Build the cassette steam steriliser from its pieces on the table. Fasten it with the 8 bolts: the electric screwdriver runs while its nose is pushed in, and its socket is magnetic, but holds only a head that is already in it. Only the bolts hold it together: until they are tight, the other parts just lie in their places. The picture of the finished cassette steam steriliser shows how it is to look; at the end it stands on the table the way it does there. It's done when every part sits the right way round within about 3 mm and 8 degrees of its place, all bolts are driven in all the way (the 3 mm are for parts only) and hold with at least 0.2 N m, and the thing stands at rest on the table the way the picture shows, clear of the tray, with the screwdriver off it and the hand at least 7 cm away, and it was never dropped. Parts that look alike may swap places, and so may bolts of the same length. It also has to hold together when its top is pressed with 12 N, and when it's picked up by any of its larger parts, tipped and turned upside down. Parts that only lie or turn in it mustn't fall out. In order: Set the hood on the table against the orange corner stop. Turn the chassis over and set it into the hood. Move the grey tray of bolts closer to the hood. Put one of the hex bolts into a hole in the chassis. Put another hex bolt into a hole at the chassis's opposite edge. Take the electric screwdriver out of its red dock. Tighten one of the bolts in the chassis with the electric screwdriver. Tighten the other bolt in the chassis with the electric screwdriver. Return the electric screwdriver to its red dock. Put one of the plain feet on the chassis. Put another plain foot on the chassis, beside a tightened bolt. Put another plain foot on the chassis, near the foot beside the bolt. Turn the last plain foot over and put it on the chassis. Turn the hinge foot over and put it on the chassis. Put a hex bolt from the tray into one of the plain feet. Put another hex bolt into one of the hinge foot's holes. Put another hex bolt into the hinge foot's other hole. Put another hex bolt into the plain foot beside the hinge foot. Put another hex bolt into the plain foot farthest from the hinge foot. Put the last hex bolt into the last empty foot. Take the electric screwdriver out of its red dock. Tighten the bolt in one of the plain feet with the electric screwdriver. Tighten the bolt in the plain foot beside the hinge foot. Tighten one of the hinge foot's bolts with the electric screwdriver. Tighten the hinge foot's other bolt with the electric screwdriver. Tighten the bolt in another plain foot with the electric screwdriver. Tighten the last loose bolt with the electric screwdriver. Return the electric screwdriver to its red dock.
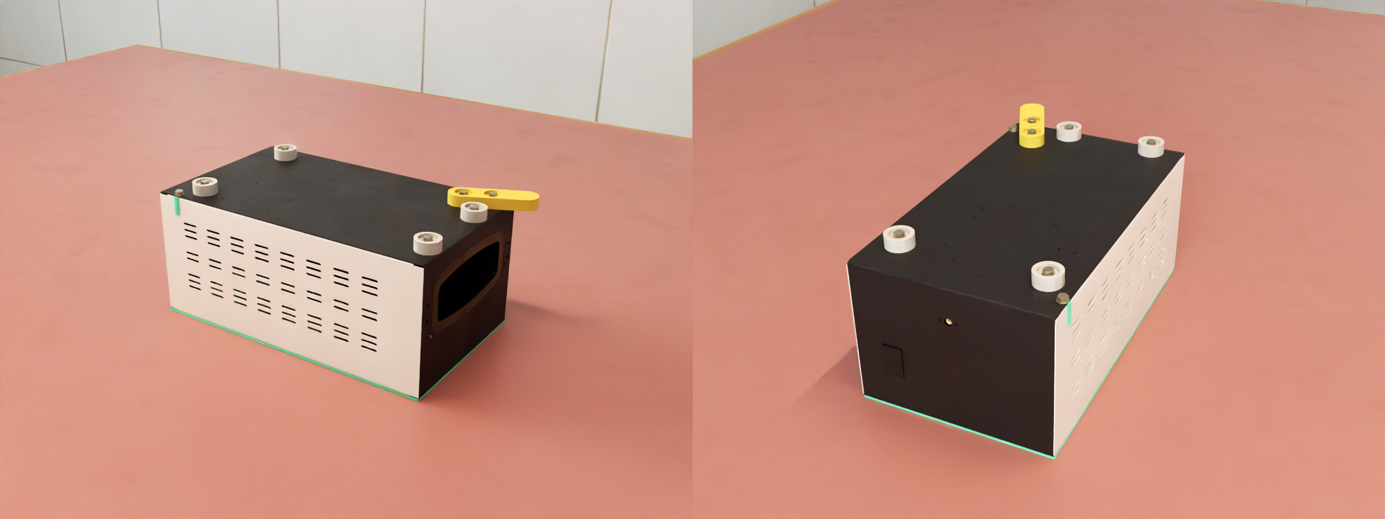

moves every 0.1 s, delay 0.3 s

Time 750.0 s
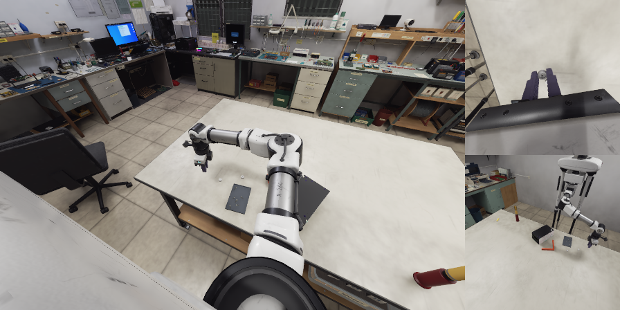C545 R469657377499600500519500598017e543576324 E525545

R555493492499509500500
R555494491500510500500
R554494491500510500500
R554495491499510500500
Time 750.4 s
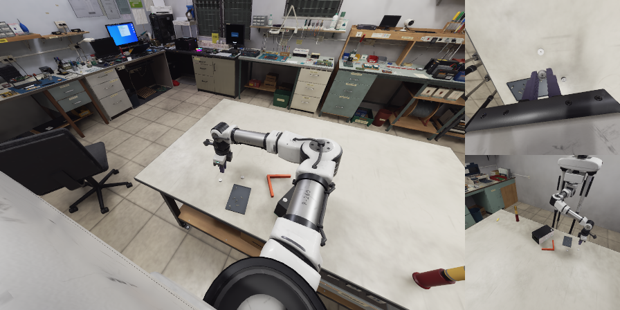C545 R493654373500600500532500595017e561574313 E525545

R555496491499510499500
R555497491500510499500
R555497491500510500500
R554497491500509500500
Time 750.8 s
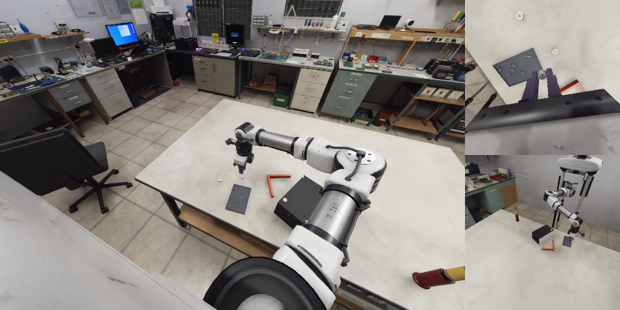C545 R516651369499600500546500589017e575571300 E525545

R554497491500509500500
R555497491499510500500
R556497491499510500500
R555499491500510499500
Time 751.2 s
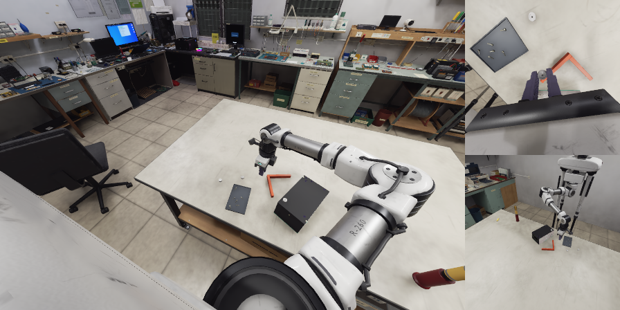C545 R540650365500600500558500581017e584569287 E525545

R555500491500510499500
R555500491500510500500
R554500491500509500500
R549501491500508500500
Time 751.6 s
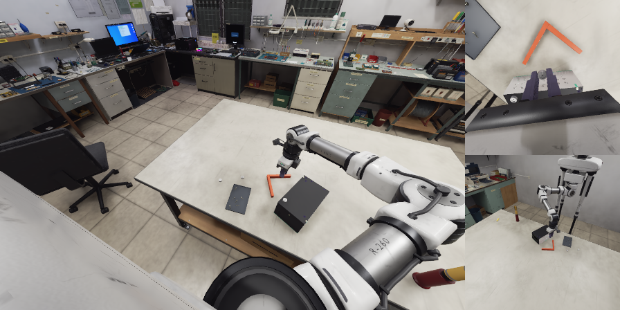C545 R564649361500600500570500571017e589569276 E525545

R544501493500508499500
R533501495500506499500
R521501497500504500500
R509501499
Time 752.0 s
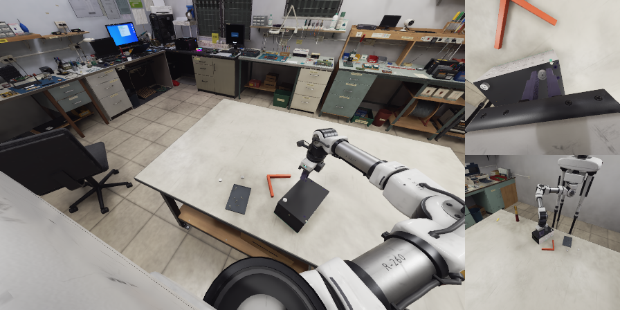C545 R586649358499600500579501561017e592570270 E525545

R503500500
hold
hold
hold
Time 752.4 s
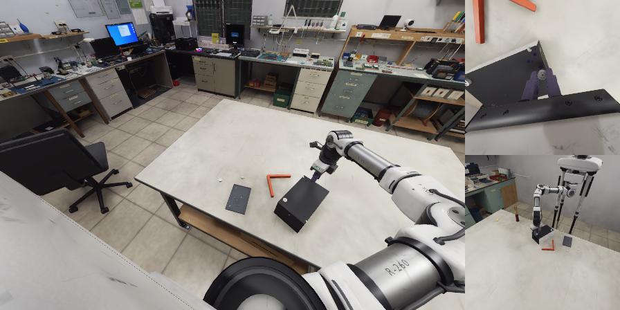C545 R594650357500600500582501557017e592571269 E525545

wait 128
R499501500
hold
R498503500
R498504501
R498505501
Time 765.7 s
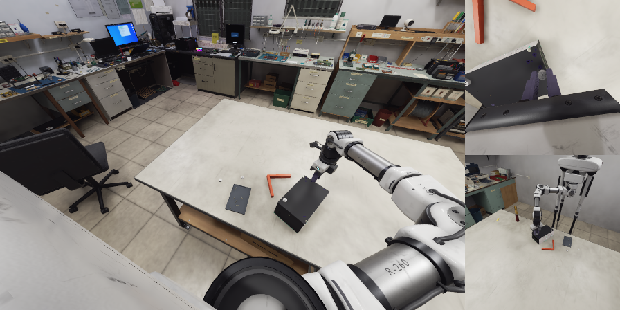C545 R594650357500600500582501557017e592571269 E525545

R498505501501500499500
R497505501
R498505501
R498505501
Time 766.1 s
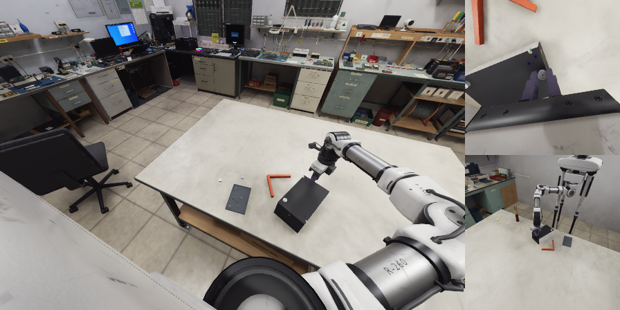C545 R593652357500600500582500557017e592572269 E525545

R499505500
R500504500
hold
R500502500
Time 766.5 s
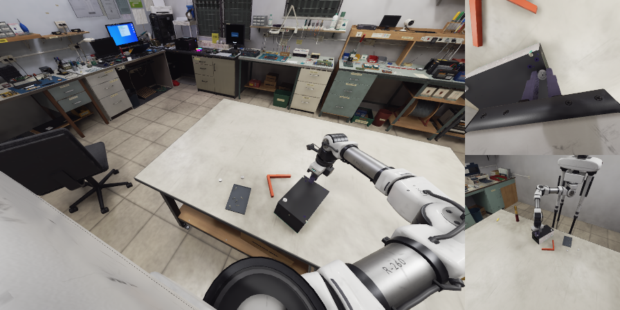C545 R592654357501600500582499557017e592573269 E525545

R500502500
R500502500
hold
R500502500
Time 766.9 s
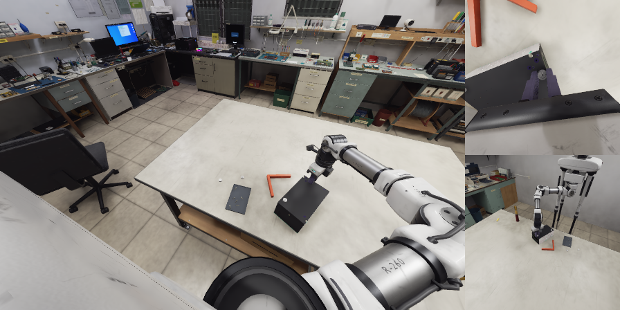C545 R593655357500600500582499557017e592573270 E525545

R500503500
R500500500
hold
hold
hold
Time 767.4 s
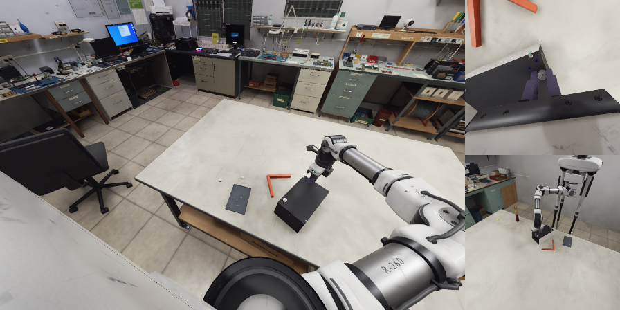C545 R593655357500600500582499557017e592573270 E525545

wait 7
R500500500500500500515
R500500500500500500507
hold
hold
hold
hold
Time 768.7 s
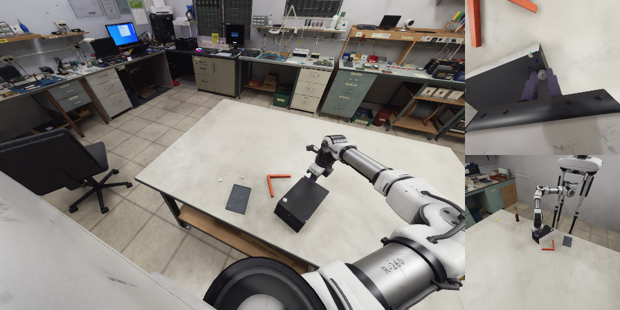C545 R593655357500600500582499557032e592573270 E525545

hold
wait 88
R500498500
R500495500
R500492500
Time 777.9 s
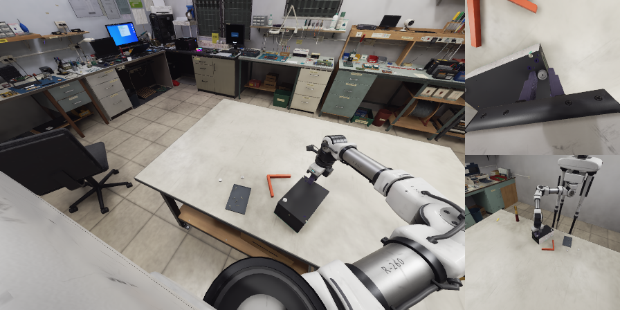C545 R593655357500600500582499557024e592573270 E525545

R497490501
R492488502500499500506
R482489505500496500500
R472492508500494500500
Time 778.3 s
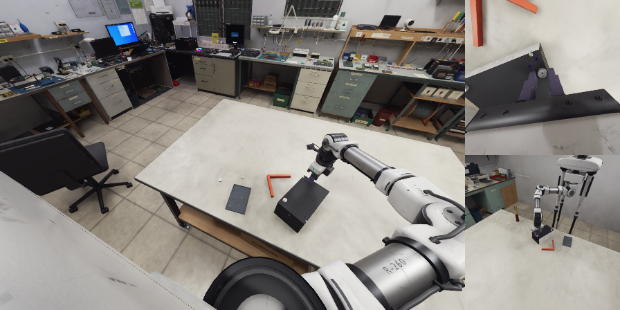C545 R592652357500600500582499557024e592572269 E525545

R463495511500493500500
R457498512500493500500
R453500514500492500500
R452502515500491500500
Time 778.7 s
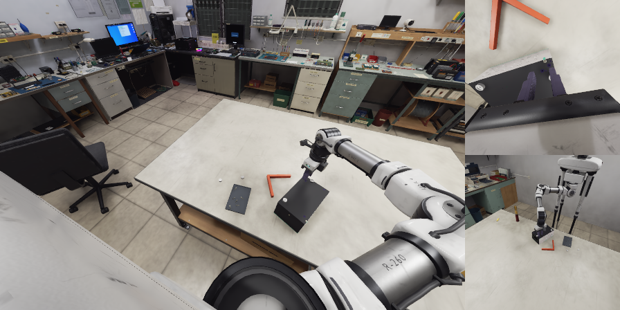C545 R581648360500600501577499563030e591569273 E525545

R452503515500491500500
R452505514500491500500
R452507514500491500500
R453509513500492501500
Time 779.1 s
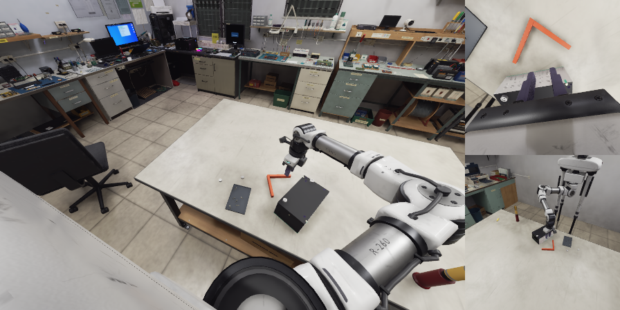C545 R560649367501600501569499573030e587569282 E525545

R454512513500492501500
R454514512500491500500
R455517512500491500500
R457520512500492500500
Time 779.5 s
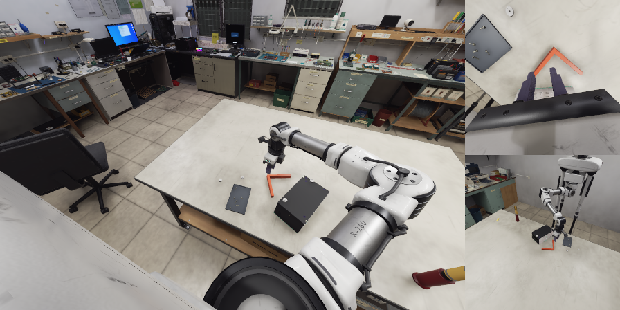C545 R537654373500600500557500582030e580572294 E525545

R462522511500492500500
R468523509500493500500
R477521506500494500500
R485515504501496500500
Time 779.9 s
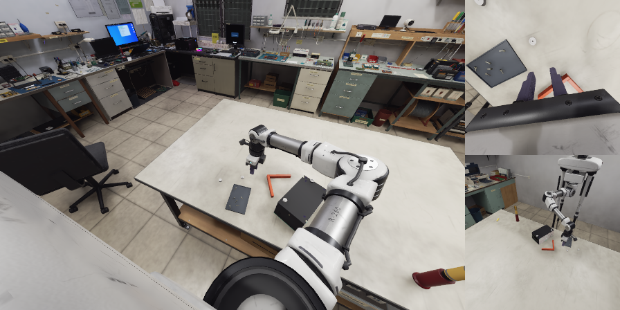C545 R522661377500600500548500588030e570577305 E525545

R493508503501498500500
R497503501
hold
hold
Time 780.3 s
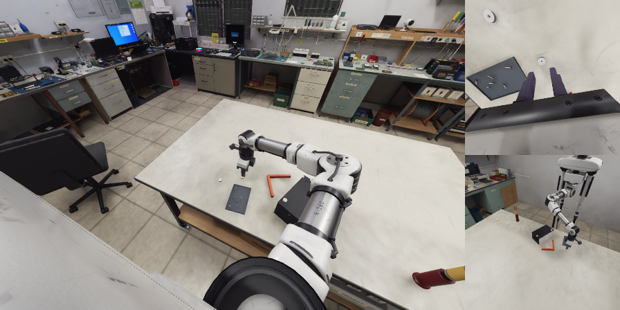C545 R514668379501600500542499591030e565581310 E525545

R501500500
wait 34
R499502500
R498506501
R497512502
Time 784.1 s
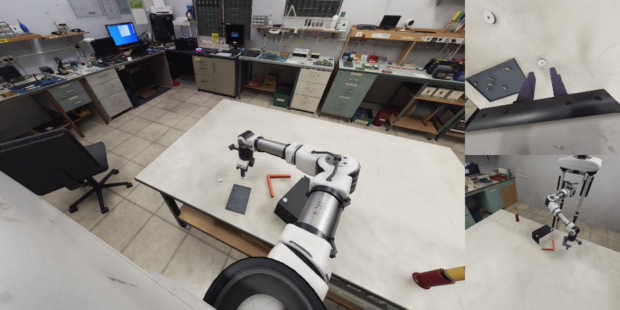C545 R514668379501600501542499591030e565581310 E525545

R497517503
R497518503
R498516502
R499513500
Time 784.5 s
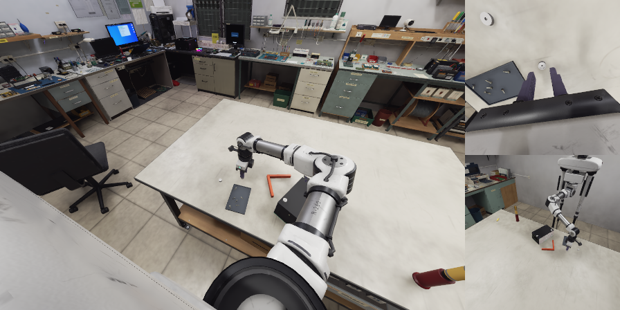C545 R513673380501600500542499591030e564584311 E525545

R500509500
R500505500
R500503500
R500502500
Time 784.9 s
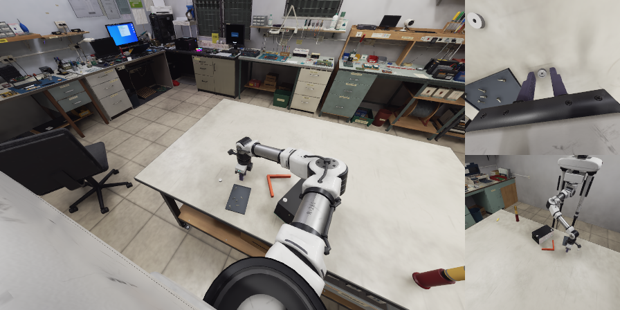C545 R513679380501600500542499591030e562587312 E525545

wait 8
R500501500500500500493
hold
R500501500500500500493
hold
R500501501500500500493
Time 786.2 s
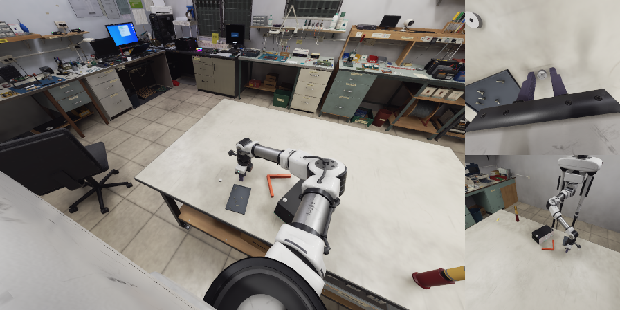C545 R513679380500600500542500591030e562588312 E525545

hold
R500501501500500500493
hold
R500501500501500500493
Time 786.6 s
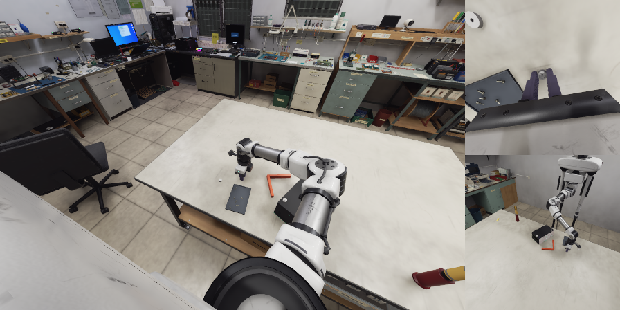C545 R513679380500600500542500591018e562588312 E525545

hold
R500501500500500500500
hold
hold
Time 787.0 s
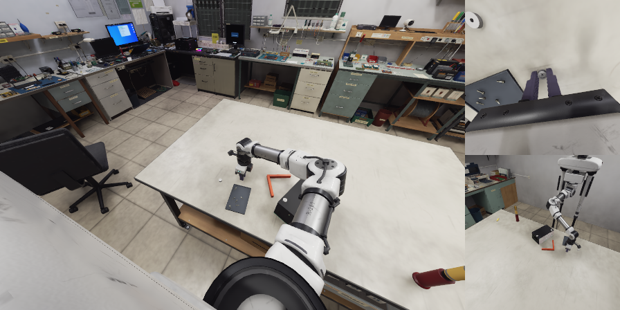C545 R513679380500600501542499591017e563588312 E525545

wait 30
R500500500
R500497500
R500493500
R502487499500501500500
R507481498500503500500
